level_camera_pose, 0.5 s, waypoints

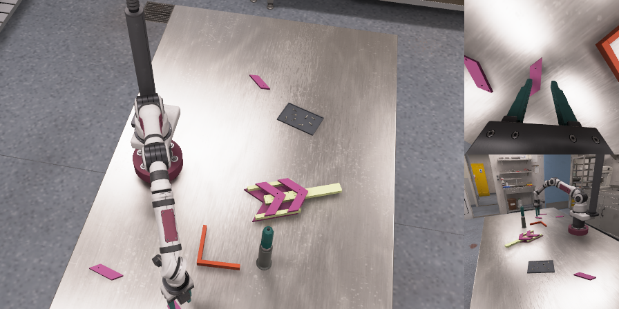R -130 1470 570, 0 100 1, 82 -1 57, 39. Camera 1514, 1 80 60, 100 -1 0
R467867393500600501582499557039

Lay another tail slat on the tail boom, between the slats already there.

R466869389500600499579501561039
